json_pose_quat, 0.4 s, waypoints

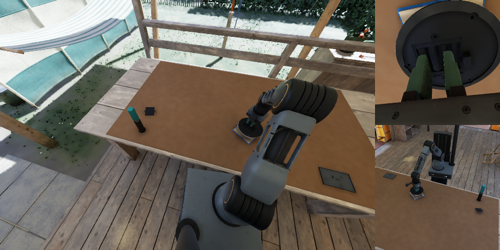R 515 -155 94, -1 1 -100, -70 -72 0, 19. Base. Head 8 56. Camera 10 177 736, 55 8 -83, 14 -99 0
{"arm": {"position": [0.515, -0.155, 0.094], "rotation": [0.003, -0.927, 0.376, 0.004], "gripper": 0.019}, "base": [0.000, 0.000, 0.000], "head": [0.137, 0.977]}

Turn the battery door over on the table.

{"arm": {"position": [0.539, -0.226, 0.107], "rotation": [0.020, -0.926, 0.375, 0.046], "gripper": 0.070}}
